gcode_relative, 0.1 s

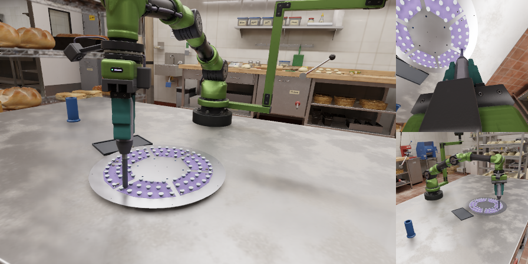R 603 37 129, 5 1 -100, 88 47 5, 30. Camera 933 319 263, -88 -36 -30, -39 92 5

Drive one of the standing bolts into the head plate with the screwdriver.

G91 G1 X0.0 Y0.0 Z0.0 A0.0 B0.0 C0.0 S0.7
